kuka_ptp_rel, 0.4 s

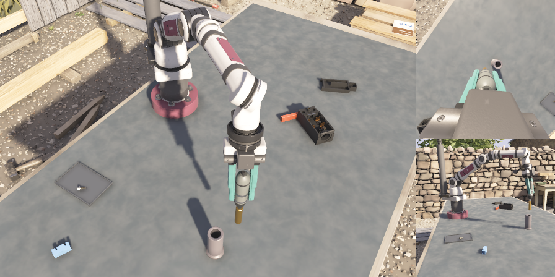R joints 80 52 41 -31 89 -5, 87 -584 228, -4 -23 -97, -99 17 0, 30. Camera -66 -1007 880, 13 67 -73, 98 -18 0

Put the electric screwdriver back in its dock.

PTP_REL {A1 5.17, A2 0.99, A3 -2.01, A4 0.27, A5 0.88, A6 -1.18}
GRIP(0.4)
